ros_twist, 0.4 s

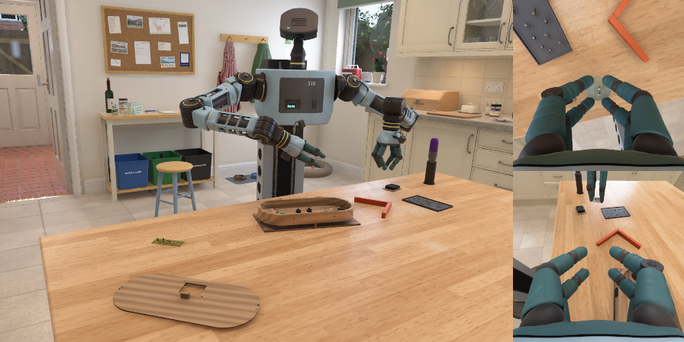R 429 -65 930, -3 87 -50, 99 8 7, 29, tips 19 -23 131, 19 23 131, -19 23 131, -19 -23 131. L 404 233 889, 0 -4 -100, -4 -100 4, 10, tips 19 13 131, 19 -14 131, -19 -14 131, -19 13 131. Base. Camera 1670 -640 1228, -93 27 -25, 27 96 2

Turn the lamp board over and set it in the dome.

right_twist: {linear: {x: -0.052, y: 0.044, z: -0.036}, angular: {x: 0.41, y: 1.40, z: -0.56}}
right_gripper: {position: 0.030}
right_thumb: {thumb_x: 0.000, thumb_y: 0.000, thumb_z: 0.000}
right_index: {index_x: 0.000, index_y: 0.000, index_z: 0.000}
right_middle: {middle_x: 0.000, middle_y: 0.000, middle_z: 0.000}
right_ring: {ring_x: 0.000, ring_y: 0.000, ring_z: 0.000}
left_twist: {linear: {x: -0.002, y: -0.074, z: 0.004}, angular: {x: -0.47, y: 0.00, z: 0.07}}
left_gripper: {position: 0.000}
left_thumb: {thumb_x: 0.000, thumb_y: 0.000, thumb_z: 0.000}
left_index: {index_x: 0.000, index_y: 0.000, index_z: 0.000}
left_middle: {middle_x: 0.000, middle_y: 0.000, middle_z: 0.000}
left_ring: {ring_x: 0.000, ring_y: 0.000, ring_z: 0.000}
cmd_vel: {linear: {x: 0.000, y: 0.000}, angular: {z: 0.000}}
